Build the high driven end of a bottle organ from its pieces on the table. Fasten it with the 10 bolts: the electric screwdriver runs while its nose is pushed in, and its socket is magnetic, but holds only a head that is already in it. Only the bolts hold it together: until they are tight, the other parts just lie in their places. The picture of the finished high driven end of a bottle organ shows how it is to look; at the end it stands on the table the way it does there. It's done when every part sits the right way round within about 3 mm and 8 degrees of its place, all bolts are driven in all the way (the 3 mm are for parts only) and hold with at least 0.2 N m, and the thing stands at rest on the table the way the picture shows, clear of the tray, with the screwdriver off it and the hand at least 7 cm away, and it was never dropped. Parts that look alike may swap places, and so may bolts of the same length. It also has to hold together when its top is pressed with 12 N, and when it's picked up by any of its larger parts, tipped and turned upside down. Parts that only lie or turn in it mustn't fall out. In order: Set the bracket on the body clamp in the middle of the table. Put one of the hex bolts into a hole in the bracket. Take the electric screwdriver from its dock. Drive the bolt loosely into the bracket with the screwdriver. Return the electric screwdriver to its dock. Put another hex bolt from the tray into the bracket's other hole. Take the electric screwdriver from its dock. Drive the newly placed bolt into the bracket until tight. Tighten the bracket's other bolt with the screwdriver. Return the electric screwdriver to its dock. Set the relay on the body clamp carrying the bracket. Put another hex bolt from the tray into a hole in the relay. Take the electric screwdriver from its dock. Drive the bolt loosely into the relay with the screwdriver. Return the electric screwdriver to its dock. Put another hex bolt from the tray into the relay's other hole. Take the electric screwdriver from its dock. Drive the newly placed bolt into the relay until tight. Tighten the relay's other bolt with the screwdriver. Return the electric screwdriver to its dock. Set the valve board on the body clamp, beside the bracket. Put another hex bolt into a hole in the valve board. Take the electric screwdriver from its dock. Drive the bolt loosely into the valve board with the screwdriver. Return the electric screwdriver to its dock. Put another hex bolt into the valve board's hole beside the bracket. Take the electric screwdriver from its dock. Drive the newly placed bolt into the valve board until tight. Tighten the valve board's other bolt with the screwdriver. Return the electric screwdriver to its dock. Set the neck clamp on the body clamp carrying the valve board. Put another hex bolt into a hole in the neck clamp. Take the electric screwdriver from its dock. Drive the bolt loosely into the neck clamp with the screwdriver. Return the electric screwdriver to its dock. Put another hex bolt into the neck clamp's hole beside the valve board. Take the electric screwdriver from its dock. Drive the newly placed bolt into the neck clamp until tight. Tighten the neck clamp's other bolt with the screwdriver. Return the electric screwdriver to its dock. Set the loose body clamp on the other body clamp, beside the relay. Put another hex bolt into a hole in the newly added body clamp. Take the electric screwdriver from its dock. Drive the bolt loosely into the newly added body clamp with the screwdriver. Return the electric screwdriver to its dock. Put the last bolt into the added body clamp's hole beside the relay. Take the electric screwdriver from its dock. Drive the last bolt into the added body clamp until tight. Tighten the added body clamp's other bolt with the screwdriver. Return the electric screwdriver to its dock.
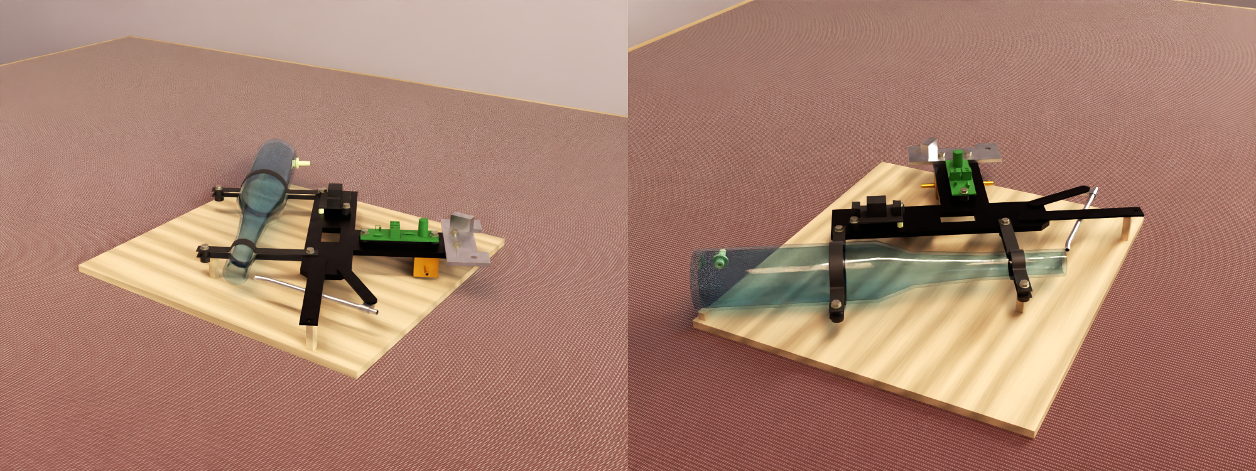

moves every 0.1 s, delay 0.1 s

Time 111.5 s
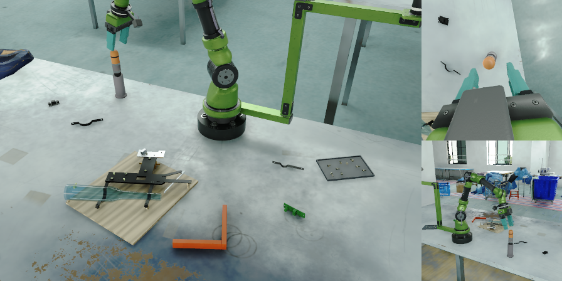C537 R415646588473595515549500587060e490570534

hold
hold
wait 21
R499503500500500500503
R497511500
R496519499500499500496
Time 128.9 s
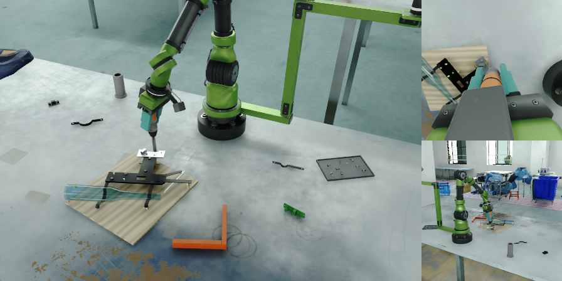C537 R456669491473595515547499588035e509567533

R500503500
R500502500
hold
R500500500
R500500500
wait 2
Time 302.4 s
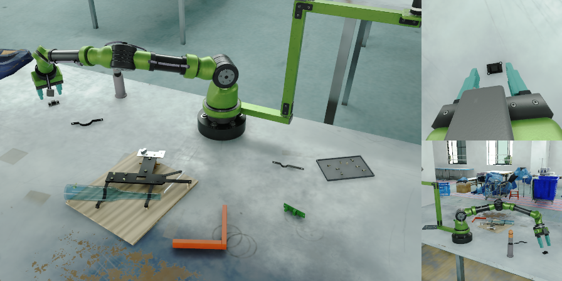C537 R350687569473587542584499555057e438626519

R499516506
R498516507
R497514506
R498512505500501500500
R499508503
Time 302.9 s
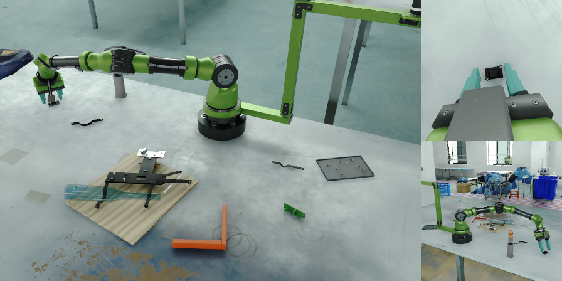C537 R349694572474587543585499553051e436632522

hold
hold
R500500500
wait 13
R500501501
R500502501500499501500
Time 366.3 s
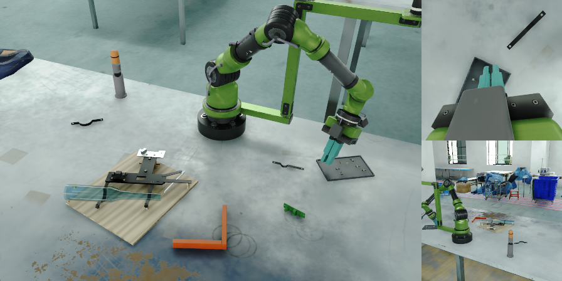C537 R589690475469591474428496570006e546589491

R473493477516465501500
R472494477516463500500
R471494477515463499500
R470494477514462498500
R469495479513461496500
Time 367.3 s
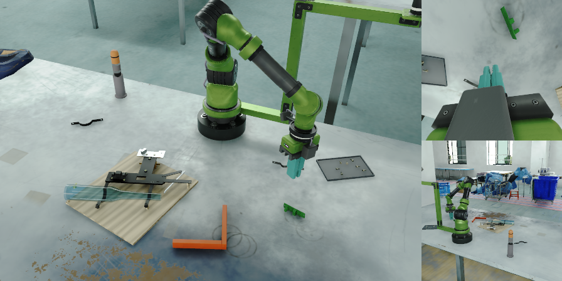C537 R559684453497600499419498441006e503585484

R466499483505461490500
R465499484504460490500
R463500485503461489500e459524500
R462501487501461487500
R464503489500461486500
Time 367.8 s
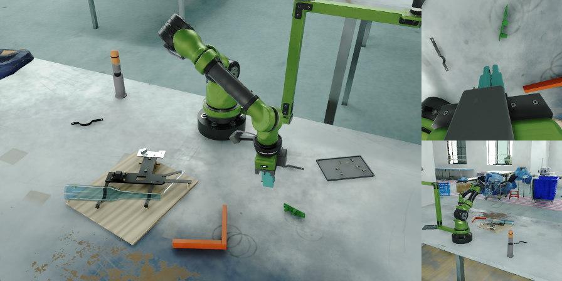C537 R543683445511599511472514405006e480595483

R467504490499462485500
R469505490498463485500
R468506490497464484500
R472507492497470486500
R478509495497477489500e487521499
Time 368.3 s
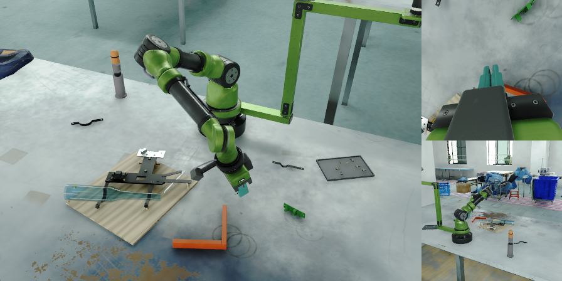C537 R523686438528593525549509413006e464608484

R486510497498485493500
R494511499499493497500
R498508500
R500504500500499500500
hold
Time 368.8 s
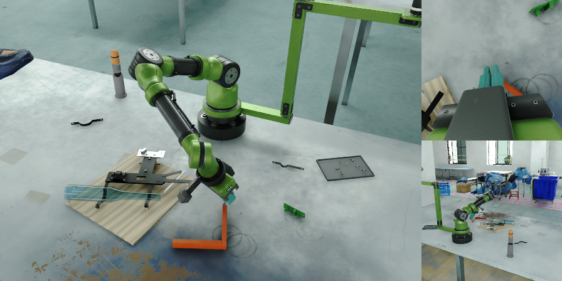C537 R516690436532590530568500427006e460615483

hold
hold
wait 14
R499502499
R499504498
hold
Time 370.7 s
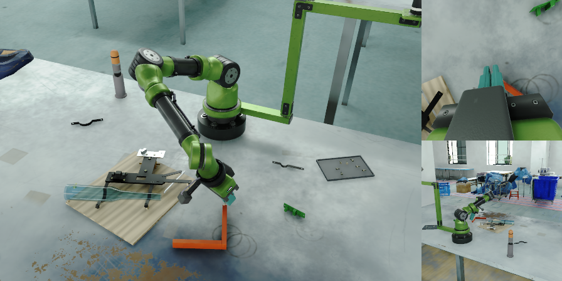C537 R516691436532590530569500427006e461616483

hold
hold
R500501500500500500514
R500501500500500500506
hold
hold
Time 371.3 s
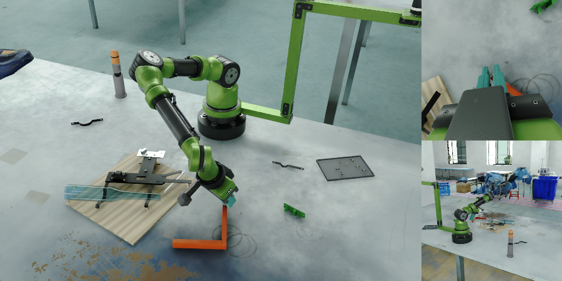C537 R516692435532590530569500427011e461616482

hold
hold
R500499500
hold
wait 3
Re519473498
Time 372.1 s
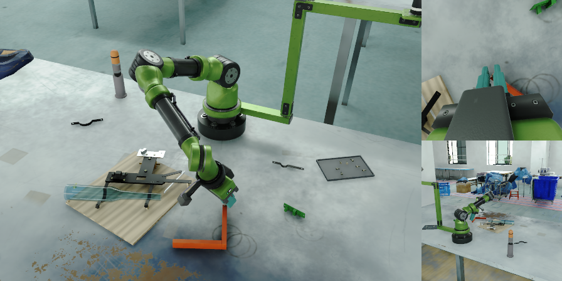C537 R516692435532590530569500427012e461616482

hold
hold
hold
hold
hold
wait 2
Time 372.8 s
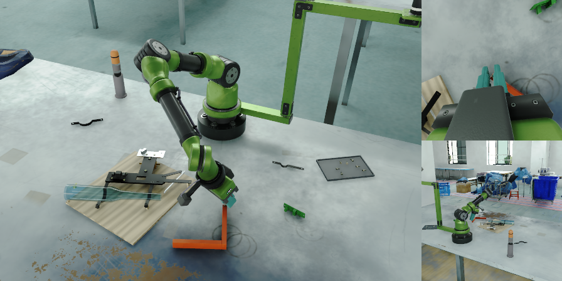C537 R516692435532590530569500427012e466609482

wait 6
R500500500498500502500
R500501500495500506500
R500501500491500509500
R500501500489500512500
R500501500488500514500
R500501500487500514500
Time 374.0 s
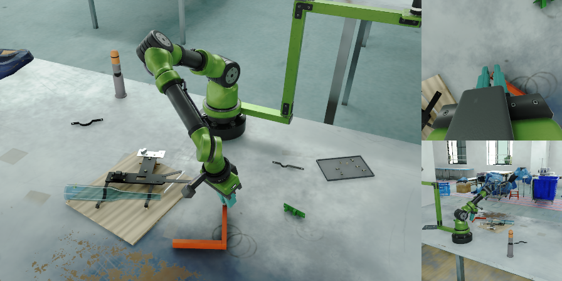C537 R516692435520596519569500427012e468603484

R500501500487499514500
R500502500487499514500
R500502500487500514500
R499501500487500513500
R499501500487500513500
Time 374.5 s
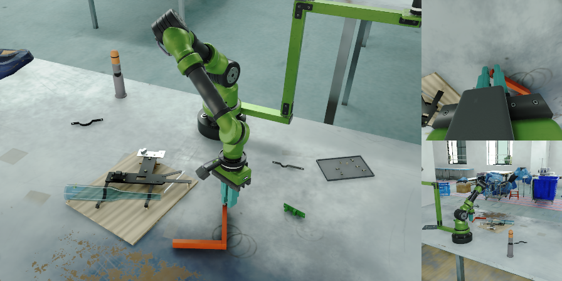C537 R516693435495600495569500428012e479591488

R499501500487500514500
R500501500487500514500
R500501500488500514500
R499502499488500514500
R499502499487500514500
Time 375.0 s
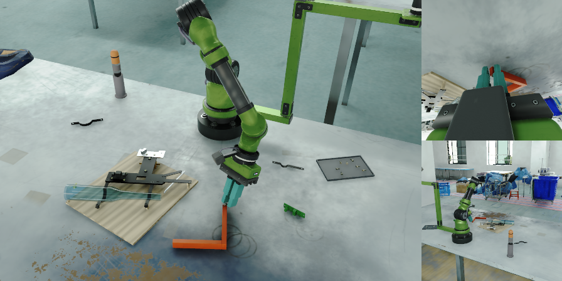C537 R515694435471591471570500428012e494584488

R499501499487500514500
R499501499487500514500
R499502499487499513500
R499502499487499513500
R499501500489500512500
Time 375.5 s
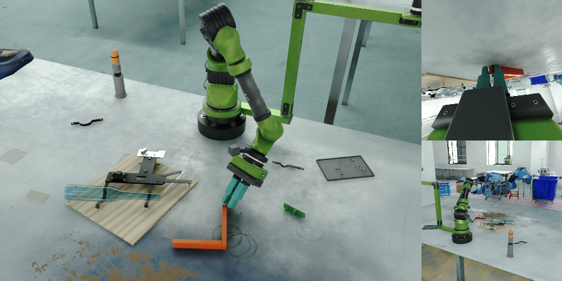C537 R515695435450572451570500429012e508587481

R500500500491500510500
R500500499493500507500
R500501499495500505500
R499501500498500503500
R500500500
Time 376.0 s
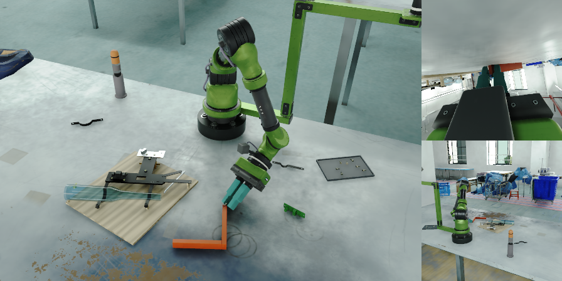C537 R514695434440554440571500429012e519593476

hold
hold
Re529492513
hold
hold
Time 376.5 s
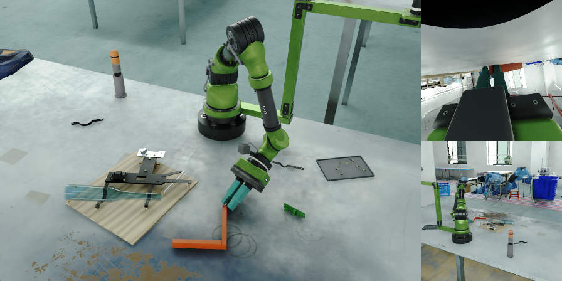C537 R514695434440553440571500430012e524592478

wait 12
R500500500500500500488
hold
hold
hold
hold
hold
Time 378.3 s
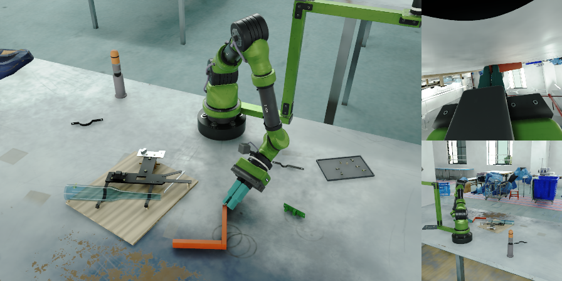C537 R514695434440553440571500429006e527591479

hold
hold
hold
hold
hold
Re510498504
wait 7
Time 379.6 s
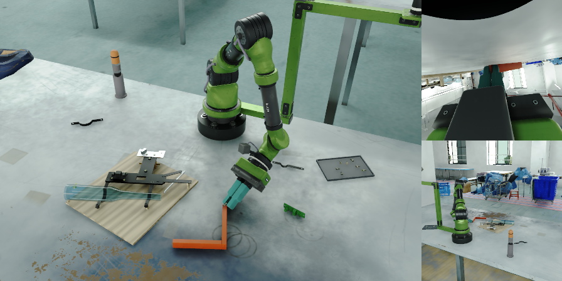C537 R514695434440553440571500429006e529590480

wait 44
R499496500
R499487501
R497481501499501498500
R491480502497504494500
R481482503493509487500
R470484506488516480500
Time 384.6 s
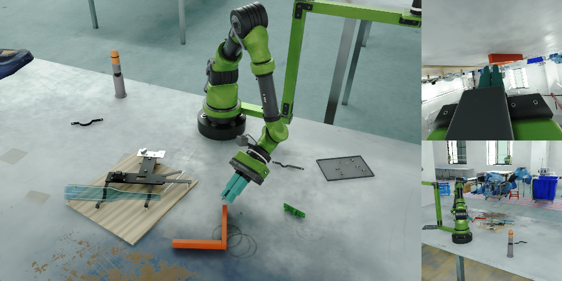C537 R512688435441554441569496427006e525584486

R463487508485520475500
R461491509485522473500
R461492509486523472500
R463492509486524473500
R463492510487525474500
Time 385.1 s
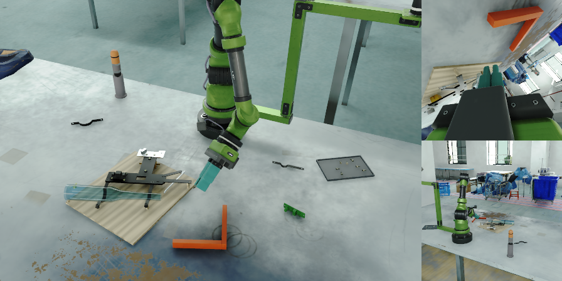C537 R494682438448567446528454416006e510574501

R462493512488526474500
R461494512488527475500
R461496511489528475500
R463497509490527477500
R468497507492523481500
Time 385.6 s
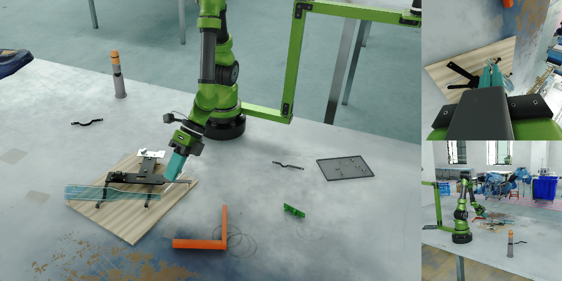C537 R473679444459578454461439431006e504570514

R473497506494520485500
R474498505495519486500e486501504
R474500505496519486500
R474500505496520485500
R473500505495521484500
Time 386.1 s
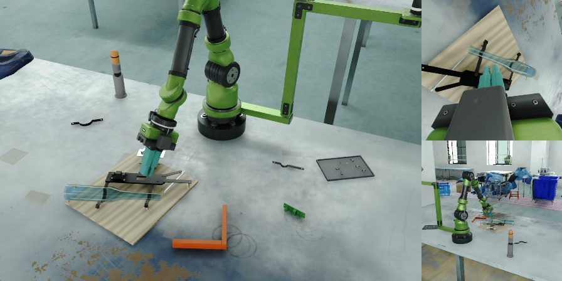C537 R458678447467585460422451461006e497570517

R467500507495526482500
R463501509496530481500
R463503510496531481500
R467505510497529483500
R474507508498522487500
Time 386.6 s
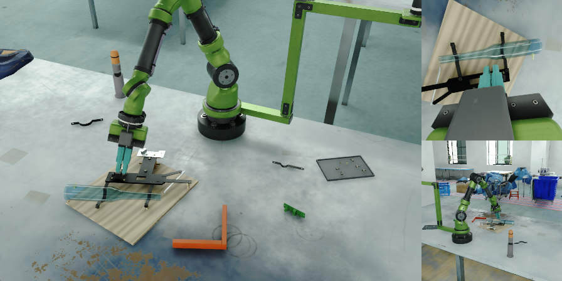C537 R440678450478592466402480508006e481574521

R482509506499515491500
R491511504499508496500
R497510502500503499500
R500505501500501500500
R500501500
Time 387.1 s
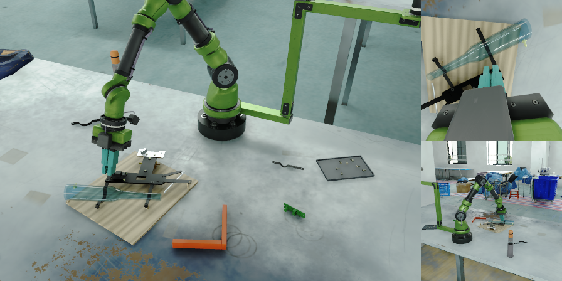C537 R432683453484594470406494533006e473578520

hold
hold
hold
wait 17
R500503500500500499500
R499507500
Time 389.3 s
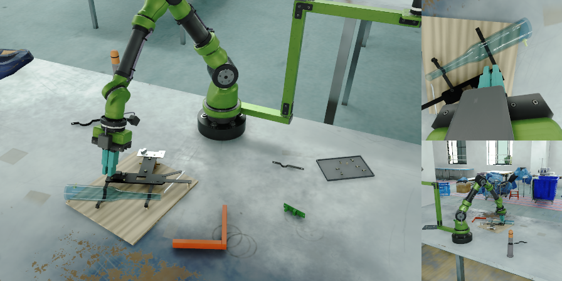C537 R432683453484594470406494533006e473578520

R499507500
hold
hold
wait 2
Re503499496
hold
